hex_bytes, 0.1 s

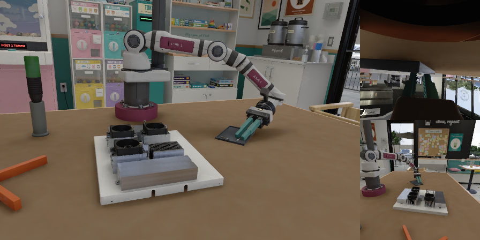R 216 282 759, -63 41 -65, 72 0 -70, 12. Camera 298, 2 30 95, 100 -5 0

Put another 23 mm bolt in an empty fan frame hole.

800800800800800800FFF
